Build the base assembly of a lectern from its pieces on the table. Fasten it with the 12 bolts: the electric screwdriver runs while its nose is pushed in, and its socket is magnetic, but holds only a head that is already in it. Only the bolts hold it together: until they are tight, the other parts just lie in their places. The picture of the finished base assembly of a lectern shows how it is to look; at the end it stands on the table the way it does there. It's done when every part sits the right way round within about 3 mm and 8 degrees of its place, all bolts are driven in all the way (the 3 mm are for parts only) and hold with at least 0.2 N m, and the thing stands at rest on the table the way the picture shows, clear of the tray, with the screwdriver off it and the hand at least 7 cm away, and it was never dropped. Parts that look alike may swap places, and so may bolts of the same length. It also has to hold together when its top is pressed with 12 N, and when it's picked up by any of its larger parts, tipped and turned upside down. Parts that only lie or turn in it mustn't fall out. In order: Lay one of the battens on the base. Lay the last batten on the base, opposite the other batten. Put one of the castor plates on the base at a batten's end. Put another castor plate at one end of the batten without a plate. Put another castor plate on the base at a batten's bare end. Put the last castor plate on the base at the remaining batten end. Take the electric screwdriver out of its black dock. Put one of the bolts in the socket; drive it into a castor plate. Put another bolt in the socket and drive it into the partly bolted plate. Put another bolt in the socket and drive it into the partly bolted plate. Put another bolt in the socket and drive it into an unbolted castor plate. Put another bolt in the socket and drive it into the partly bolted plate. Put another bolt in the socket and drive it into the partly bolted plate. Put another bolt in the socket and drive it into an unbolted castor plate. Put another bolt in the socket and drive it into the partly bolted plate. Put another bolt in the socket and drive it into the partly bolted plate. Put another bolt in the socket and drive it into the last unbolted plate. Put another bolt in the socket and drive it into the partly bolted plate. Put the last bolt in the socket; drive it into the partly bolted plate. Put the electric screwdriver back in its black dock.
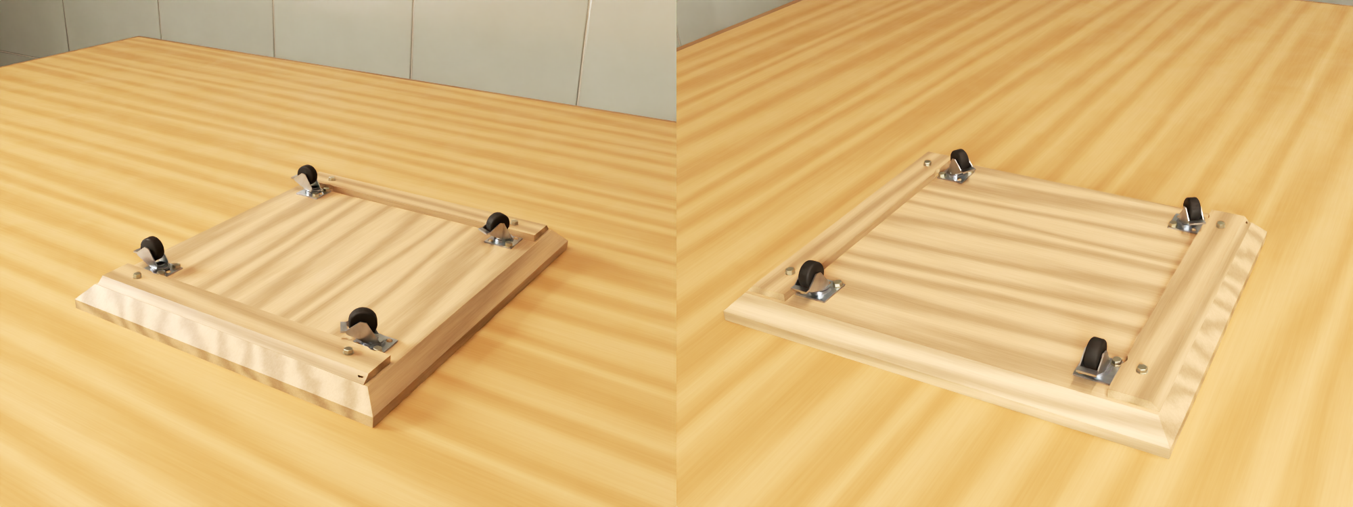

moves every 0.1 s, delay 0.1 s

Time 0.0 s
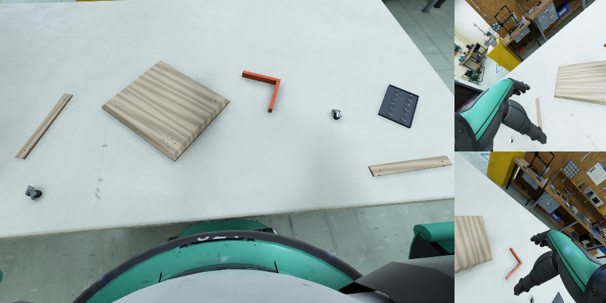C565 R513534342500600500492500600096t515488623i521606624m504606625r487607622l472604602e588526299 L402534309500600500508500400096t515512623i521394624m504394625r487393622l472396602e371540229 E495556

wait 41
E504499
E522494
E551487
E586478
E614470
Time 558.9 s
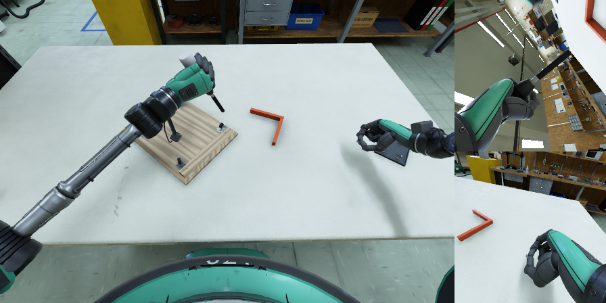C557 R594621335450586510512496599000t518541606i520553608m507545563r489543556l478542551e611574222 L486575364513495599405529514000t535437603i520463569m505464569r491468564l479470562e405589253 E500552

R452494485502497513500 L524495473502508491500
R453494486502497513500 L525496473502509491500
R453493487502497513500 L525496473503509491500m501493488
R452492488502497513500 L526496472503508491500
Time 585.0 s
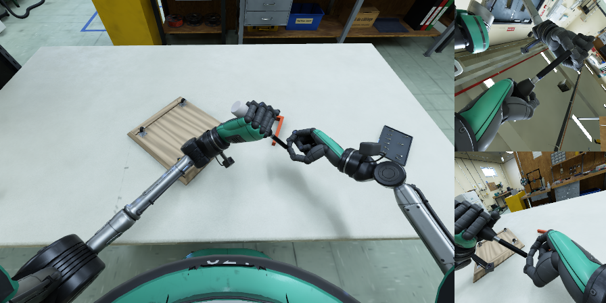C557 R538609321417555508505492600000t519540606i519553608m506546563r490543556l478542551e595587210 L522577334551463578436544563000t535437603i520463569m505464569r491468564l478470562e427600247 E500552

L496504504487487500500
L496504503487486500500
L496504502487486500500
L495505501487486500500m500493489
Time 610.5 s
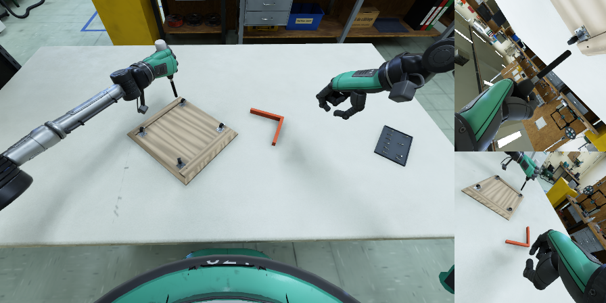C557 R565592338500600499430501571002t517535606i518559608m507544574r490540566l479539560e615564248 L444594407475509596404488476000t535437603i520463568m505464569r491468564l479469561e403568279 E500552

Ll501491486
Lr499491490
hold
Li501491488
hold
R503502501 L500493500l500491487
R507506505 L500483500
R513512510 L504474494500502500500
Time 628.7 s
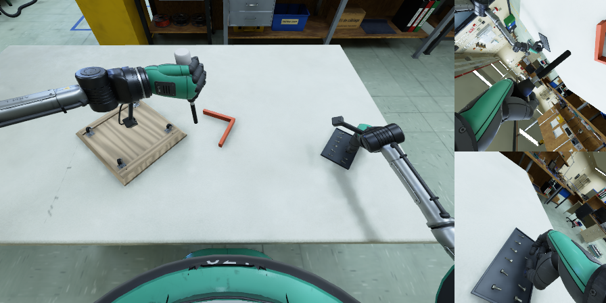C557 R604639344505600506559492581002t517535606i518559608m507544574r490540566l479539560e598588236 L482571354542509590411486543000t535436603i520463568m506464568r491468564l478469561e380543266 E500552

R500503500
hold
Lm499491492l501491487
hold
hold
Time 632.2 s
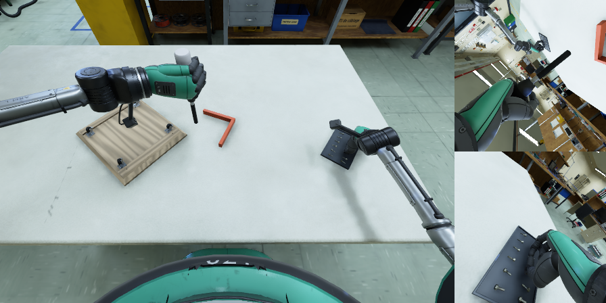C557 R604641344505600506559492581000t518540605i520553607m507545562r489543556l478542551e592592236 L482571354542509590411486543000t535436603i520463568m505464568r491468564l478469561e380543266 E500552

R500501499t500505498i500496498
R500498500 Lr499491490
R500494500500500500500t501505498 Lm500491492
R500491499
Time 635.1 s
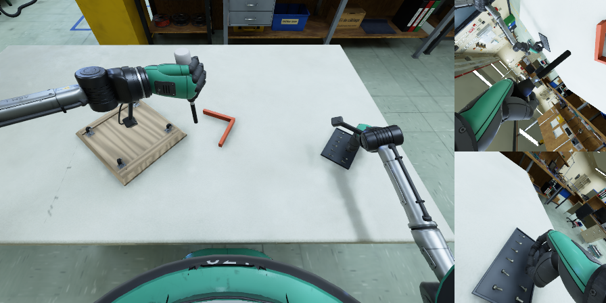C557 R604638344505600506559492581000t518541605i519554607m507545562r489543556l478542551e589594235 L482571354542509590411486543000t535436603i520463568m506464568r491468564l478469561e380543266 E500552

R500499500500488500500
R500499500500481500500
R499499500501477500500
R499499500501475501500 Lr498491491
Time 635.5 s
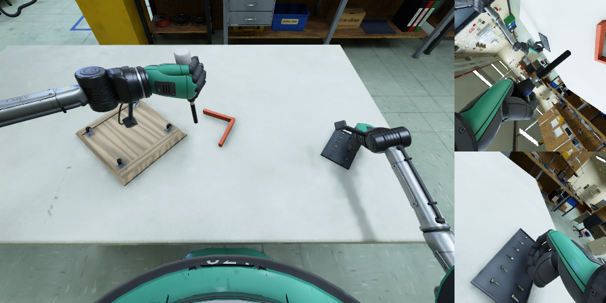C557 R604638344504600507540492591000t518541605i519554607m507545562r489543556l478542551e596589233 L482571354542509590411486543000t535436603i520463568m506464568r491468564l478469561e380543266 E500552

R499498500500474501500 Lm499491492
R499498500500474500500
R499499500500475501500 Li500492488
R499499500500475501500
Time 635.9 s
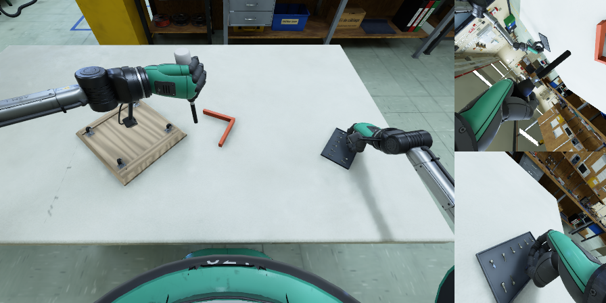C557 R603638344501600507503493600000t518541605i519554607m507545562r489543556l478542551e607580233 L482571354542509590411486543000t535436603i520463568m505464569r491468564l478469561e380543266 E500552

R500498500500475501500
R500497500500475501500 Lm500492490
R499498500501474500500
R499498501501474500500 Lm500493490r499491490
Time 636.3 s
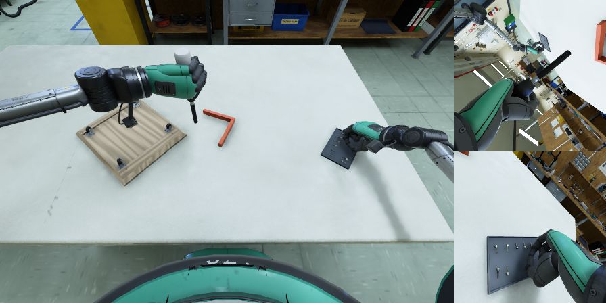C557 R602637344498600507466493594000t518541605i519553607m507545562r489543556l478542551e611574238 L482571354542509590411486543000t535436603i520463568m505464569r491468564l478469561e380543266 E500552

R499498501500475501500
R499498501500475501500 Lm500493489
R498498500500474500500
R498498500500474500500
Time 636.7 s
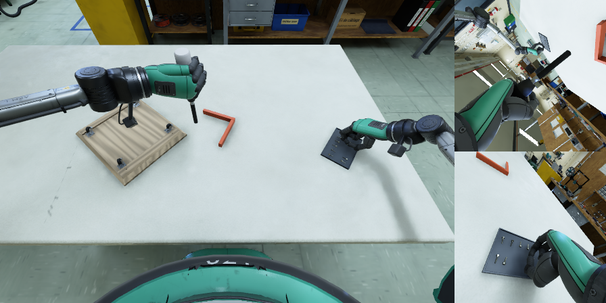C557 R602637345495600506434492574000t518541605i519553607m507545562r489543556l478542551e609575247 L482571354542509590411486543000t535436603i520463568m505464569r491468564l478469561e380543266 E500552

R499498501500475500500
R499499501500475500500
R499499501500475500500
R498499501500475499500
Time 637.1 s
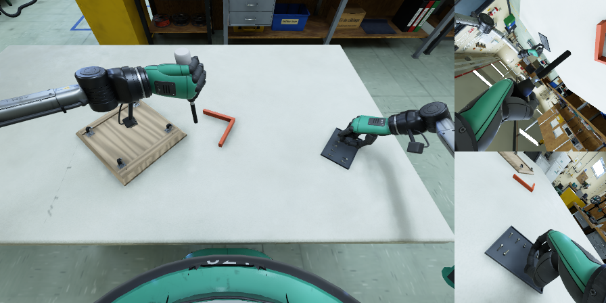C557 R601636345493600504411492544000t518541605i519553607m507545562r489543556l478542551e604573260 L482571354542509590411486543000t535436603i520463568m505464568r491468564l478469561e380543266 E500552

R498500501500475499500 Li501492488
R499500501500475499500
R499501500499478500500 Lm501492491r500491491
R498504499499486500500
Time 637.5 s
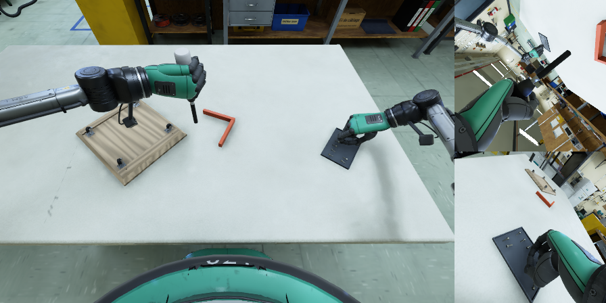C557 R601636345492600501401492509000t518541605i519553607m507545562r489543556l478542551e597567276 L482571354542509590411486543000t535436603i520463568m505464568r491468564l478469561e380543266 E500552

R499507497
R500507495500499499500
R501505495 Lm500492491
R501503496 Lr499491491
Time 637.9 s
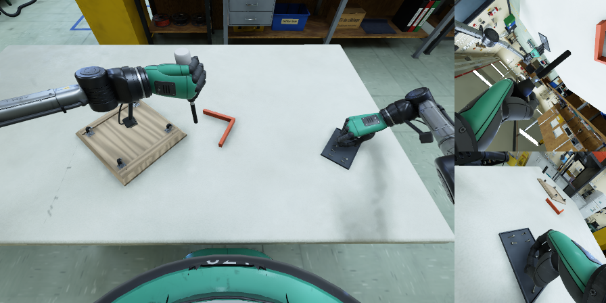C557 R600639344492600500400492500000t518541605i519553607m507545562r489543556l478542551e595566277 L482571354542509590411486543000t535436603i520463568m506464568r491468564l478469561e380543266 E500552

R500502498
Lm499492491
hold
R500500499
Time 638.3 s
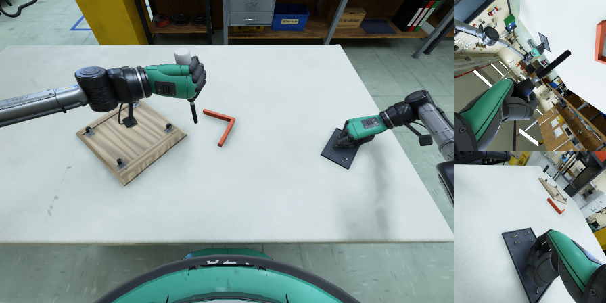C557 R600640343492600500400492500000t518541605i519553607m507545562r489543556l478542551e596567277 L482571354542509590411486543000t535436603i520463568m505464568r491468564l478469561e380543266 E500552

Lr498491491l501491487
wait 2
Rt500504498 Lm500491492
Rt500502499i500498499
Rt500499500i500501500
hold
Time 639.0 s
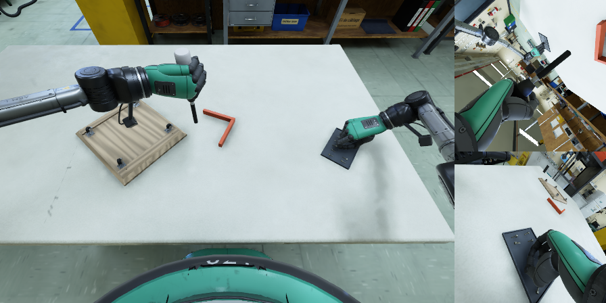C557 R600640343492600500400492500000t518541605i519553607m507545562r489543556l478542551e596567277 L482571354542509590411486543000t535436603i520463568m505464569r491468564l479469561e380543266 E500552

Rt500498500i500502500 Ll500491487
Rt500497500i500503500m500499503r500499502l500499501 Lm500492490
Rt500497501i500503501m500499506r501497503l501497503
Ri499502501m499500507r500498506l500499504 Lm500493490
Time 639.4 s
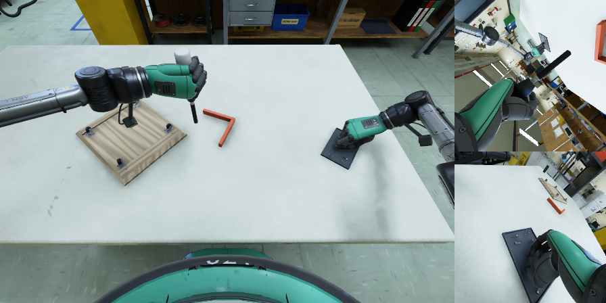C557 R600640343492600500400492500000t518538605i519556607m507545564r490542557l478541551e596567277 L482571354542509590411486543000t535436603i520463568m505464569r491468564l478469561e380543266 E500552

Rt499498501m499500506r500499504l501499503 Lr499491491
R500498500i500501500m500500505l501499506
R500497500t500499500i500501500m500499504r500500502 Lm500493490
R500494500t500498500i500502500
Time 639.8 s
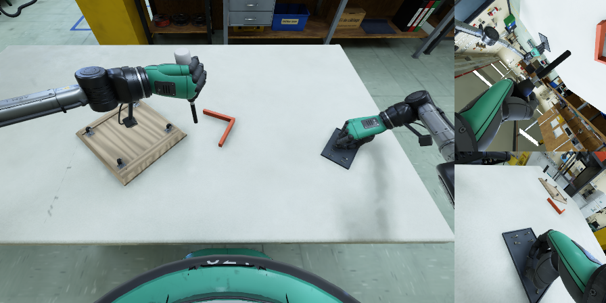C557 R600640343492600500400492500000t517536606i518558608m506544572r490540562l479539557e596567276 L482571354542509590411486543000t535436603i520463568m505464569r491468564l478469561e380543266 E500552

R500491500m500500502r500500502
R501488500r500500502 Lm500492490
R500486499r500500502 Ll500492487
R500490499r500500502 Lr500491490
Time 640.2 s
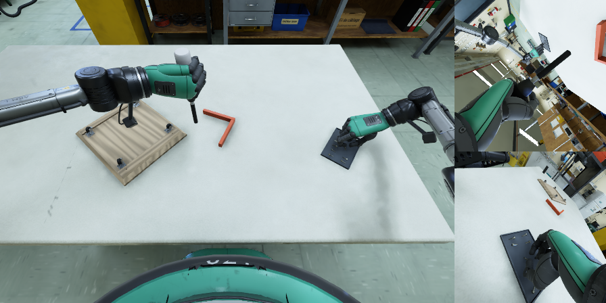C557 R601636343493600500400493500002t517535606i518560608m506544574r490540564l479539559e598568274 L482571354542509590411486543000t535436603i520463568m506464568r491468564l478469561e380543266 E500552

hold
hold
R499499500
hold
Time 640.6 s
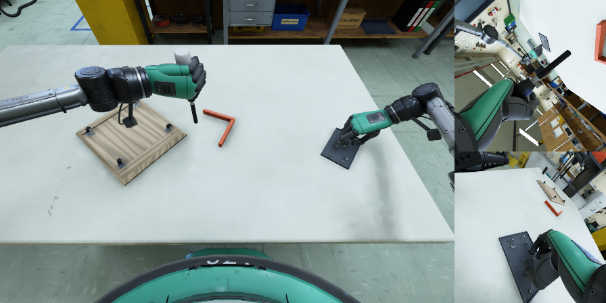C557 R600634343492600500400492500002t517534606i518560608m506544574r490540566l479539559e599568273 L482571354542509590411486543000t535436603i520463568m506464568r491468564l478469561e380543266 E500552

hold
Lr499491491
hold
hold
hold
Lm500492491r498491491
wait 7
Lr499491490
hold
hold
hold
hold
hold
R500500500500502500500
R500500500500507500500 Lm499491492
R500500499500513500500
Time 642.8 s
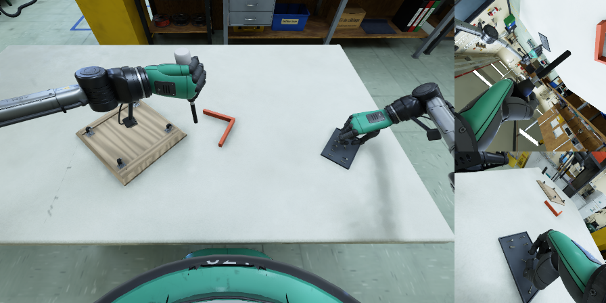C557 R600634343492600500400492503002t517534606i518560608m506544574r490540566l479539559e600568271 L482571354542509590411486543000t535436603i520463568m506464568r491468564l478469561e380543266 E500552

R500500498500520500500
R501500498500524500500 Lr500491491
R501500498500526500500e516507464
R500499498501526501500 Lm500492490l501491487
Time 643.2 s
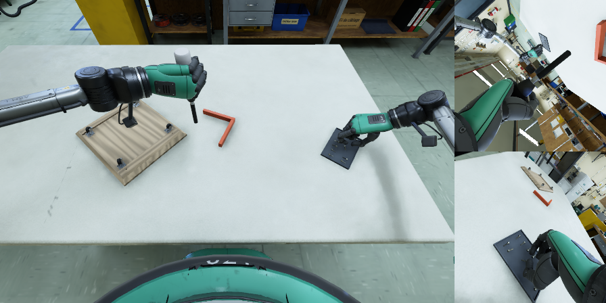C557 R600634343493600502406493533002t517534606i518560608m506544574r490540566l479539559e606573258 L482571354542509590411486543000t535436603i520463568m505464569r491468564l478469561e380543266 E500552

R500499498501526501500
R500500498500526500500
R500500498500526500500 Lm500493490r499491491
R500500499501526500500
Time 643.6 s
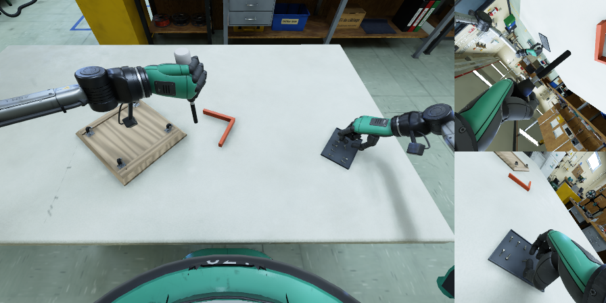C557 R600634342495600504426493566002t517534606i518560608m506544574r490540566l479539559e610573244 L482571354542509590411486543000t535436603i520463568m505464569r491468564l479469561e380543266 E500552

R500500499500526500500 Lm500493489
R500500498500526500500
R500500498500526500500
R499500498500526500500
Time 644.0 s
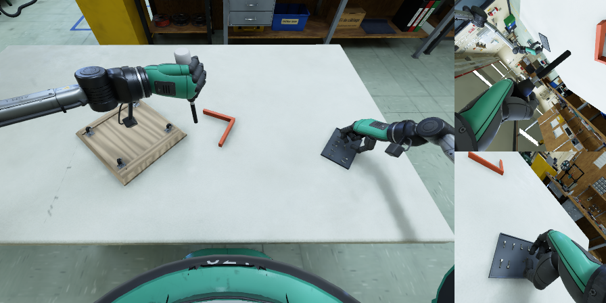C557 R601634342497600506456493590002t517534606i518560608m506544574r490540566l479539559e613571235 L482571354542509590411486543000t535436603i520463568m505464568r491468564l479469561e380543266 E500552

R499499499500526500500 Lr498491491l500492487
R499499499501526500500
R499500499501526500500
R499500499500526500500 Lm500492491
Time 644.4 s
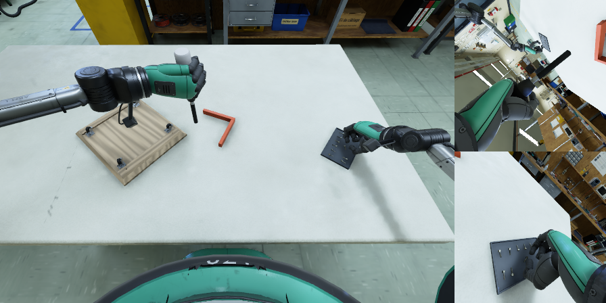C557 R600634341500600508494492599002t517534606i518560608m506544574r490540566l479539559e611575230 L482571354542509590411486543000t535436603i520463568m505464568r491468564l478469561e380543266 E500552

R500500498499527500500
R500500498499527500500
R500500499500527500500
R500500499500526500500
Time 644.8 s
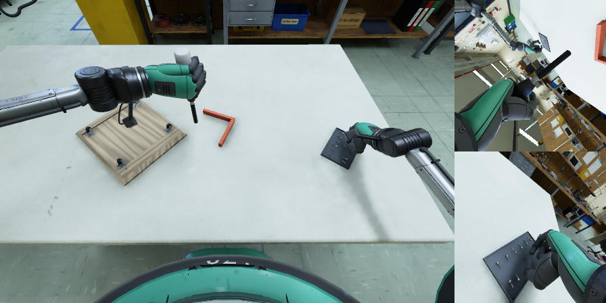C557 R600634341502600508532492594002t517534606i518560608m506544574r490540566l479539559e601585230 L482571354542509590411486543000t535436603i520463568m505464568r490468564l478469561e380543266 E500552

R500501499499526500500
R499501499499527499500
R498501499499527499500 Lr499491490
R499501499499526500500
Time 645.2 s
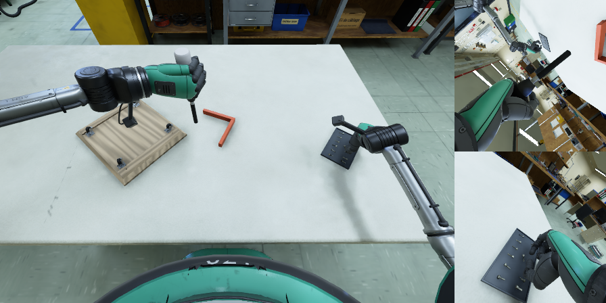C557 R601634341505600507566491574002t517534606i518560608m506544574r490540566l479539559e590593234 L482571354542509590411486543000t535436603i520463568m505464568r490468564l478469561e380543266 E500552

R499501499499526500500
R499501499499526500500
R499501499499526500500
R499500499499526500500
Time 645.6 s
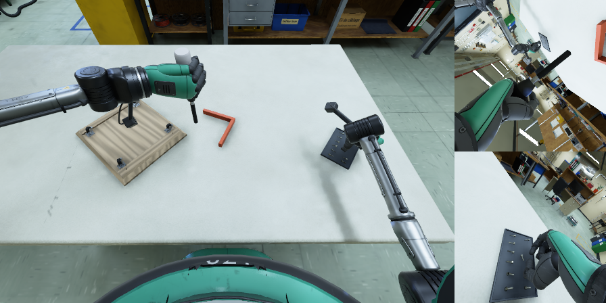C557 R601634340507600505590492544002t517534606i518560608m506544574r490540566l479539559e580597243 L482571354542509590411486543000t535436603i520463568m505464568r491468564l478469561e380543266 E500552

R499500499499526500500 Lm500491492r500491491
R499500499499524500500
R499500499499519500500e489496520
R500500500499513500500
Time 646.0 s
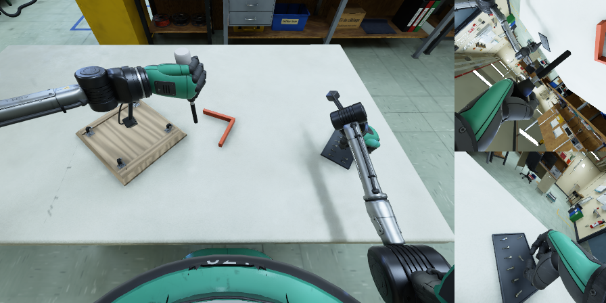C557 R601634340508600502599492508002t517534606i518560608m506544574r490540566l479539559e573597252 L482571354542509590411486543000t535436603i520463568m506464569r491468564l478469561e380543266 E500552

R500500500 Lr499491491
Lm500492490
R500500500500500500500
hold
hold
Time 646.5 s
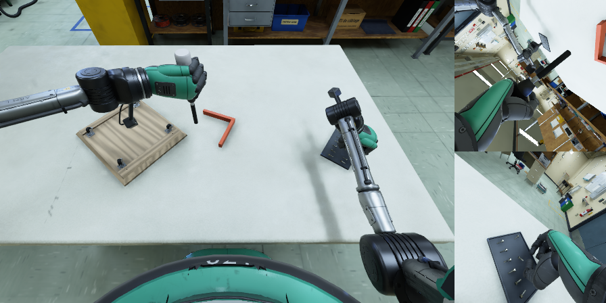C557 R601634340508600500600492500002t517534606i518560608m506544574r490540566l479539559e572597254 L482571354542509590411486543000t535436603i520463568m505464569r491468564l478469561e380543266 E500552

hold
hold
Lm500493490r498491491
hold
Lm500493489
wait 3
R500500500 Lm500492491
R500502501500501500500
R500505502500502500500
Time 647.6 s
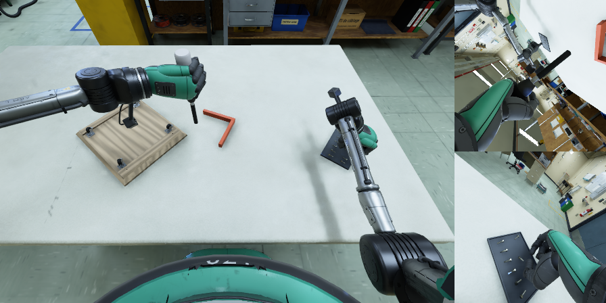C557 R601635340508600500600492500002t517534606i518560608m506544574r490540566l479539559e572597254 L482571354542509590411486543000t535436603i520463568m506464568r490468564l478469561e380543266 E500552

R499508503500503500500 Lr499491491
R499509504500503500500
R500509503500502500500
R500507501 Ll501491486
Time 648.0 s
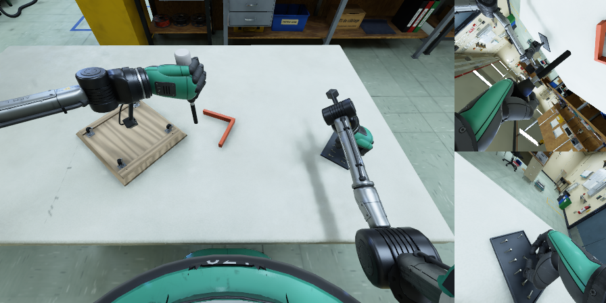C557 R601639342508600500600492496002t517534606i518560608m506544574r490540566l479539559e571596257 L482571354542509590411486543000t535436603i520463568m506464568r491468564l478469561e380543266 E500552

R500505500
hold
R500501500
hold
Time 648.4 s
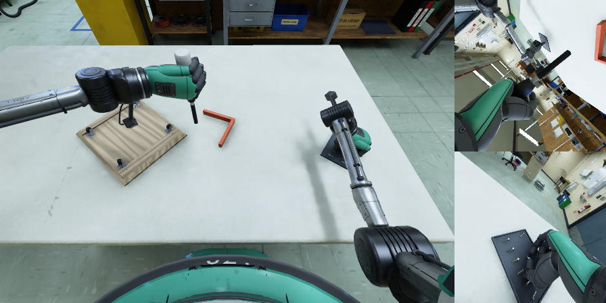C557 R601640342508600500600492496002t517534606i518560608m506544574r490540566l479539559e570596257 L482571354542509590411486543000t535436603i520463568m506464568r491468564l479469561e380543266 E500552

hold
Lm500491492r500491490
hold
Ll500492487
hold
R500501499 Lr499491491
R500503499
R500503500
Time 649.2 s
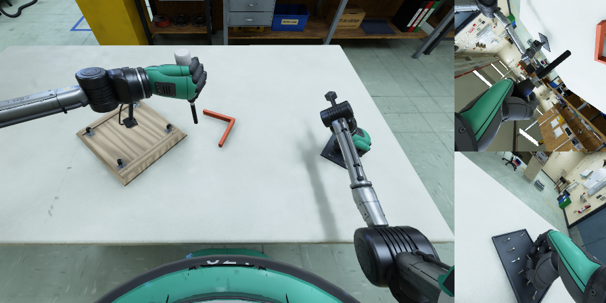C557 R601641342508600500600492496002t517534606i518560608m506544574r490540566l479539559e570596257 L482571354542509590411486543000t535436603i520463568m506464569r491468564l478469561e380543266 E500552

R500503500 Lm500492490
R500503500
hold
Rt501499501i500499500 Lr498491491
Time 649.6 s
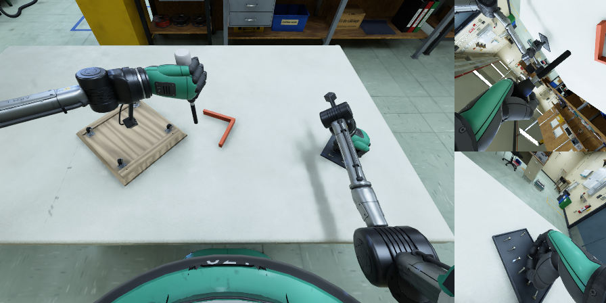C557 R601641342508600500600492496001t517535605i518560608m506544574r490540566l479539559e570596257 L482571354542509590411486543000t535436603i520463568m506464569r491468564l478469561e380543267 E500552

R500503499t501500500i500499499 Lm499492490
Rt501502499i500496498m500500499r500500499l500501499
Rt501505498i501495497m500500497r500500497l500500497
R501503500i501495498l501500497
Rt501504500m500500497r500500497l501500497 Lm500492490
R500499500i500498500m500500497r500500497l501501497
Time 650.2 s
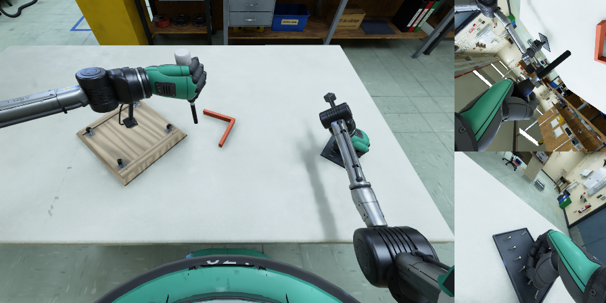C557 R601642342508600500600492496000t518539603i519555605m506544571r490540563l479539557e570596257 L482571354542509590411486543000t535436603i520463568m505464569r490468564l478469561e380543266 E500552

R500502499i500498500m500500497
Rt500502500i500497500m500500497r500500497l500500498
R500503499t500501500i500498500m500500497r500501497l500500498 Lr499491491
Rt499500501i500499501m500500497l500501498
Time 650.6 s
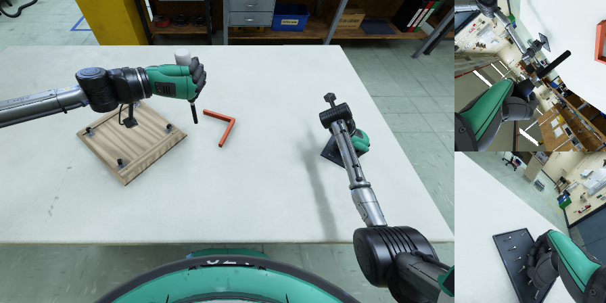C557 R601642342508600500600492496000t518540604i519554606m507544568r490540560l479540554e570596257 L482571354542509590411486543000t535436603i520463568m505464568r490468564l478469561e380543266 E500552

Rt500502500i501497499m500500497
Rm500501498r500501499l500501499
Rt500504499i501496499m500501498r500501499
Rt500502500i500497499r500501499l500501499
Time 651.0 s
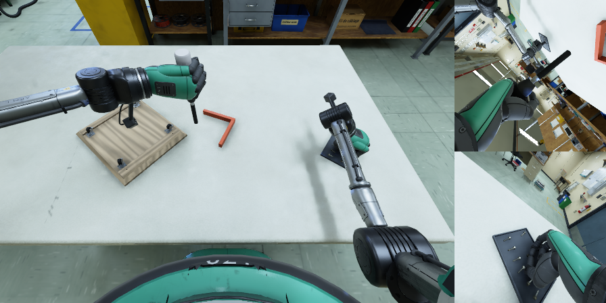C557 R601641342508600500600492496000t518540604i520554606m507544564r490541558l479541552e570596257 L482571354542509590411486543000t535436603i520463568m505464568r491468564l478469561e380543267 E500552

Rt500501501i500498500m500500501l500500501
Rt500501500r500500501
Rm500499503r500500502 Lm500492491r500491491
Rl500500501
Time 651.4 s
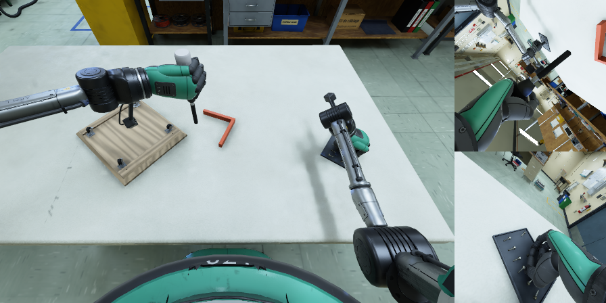C557 R601641342508600500600492496000t518540604i520554606m507545565r490542558l478541553e570596257 L482571354542509590411486543000t535436603i520463568m505464568r491468564l478469561e380543267 E500552

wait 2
Rl501499501 Li501492487
Re465506503
R500502500
R499500499 Lr499491490
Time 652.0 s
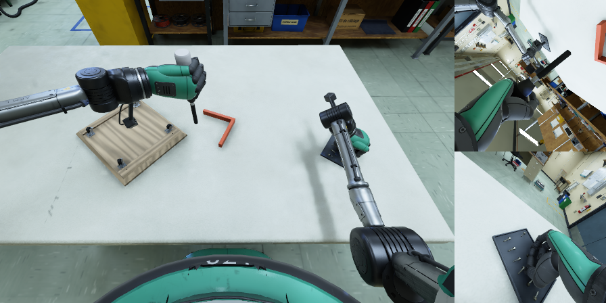C557 R600641342508600500600492496000t518540604i520554606m507544567r490542559l479540554e561598258 L482571354542509590411486543000t535437603i520463568m505464568r491468564l478469561e380543267 E500552

R501497499e507500500
R501493499500501500500t500502500
R500492499i500497499e508499501 Lr498491491
R499494500500500500500t500503499
